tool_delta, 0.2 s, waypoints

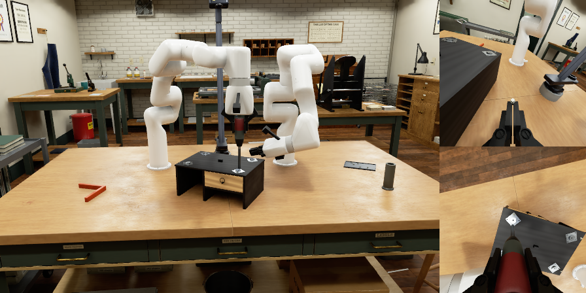R 69 276 1237, -1 100 -1, -99 0 16, 36. L 153 444 1472, -90 28 34, 27 -27 93, 2. Camera 585, 0 27 96, 100 1 0

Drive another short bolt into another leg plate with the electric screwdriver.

R500500508500500500464 L504507521499504511498
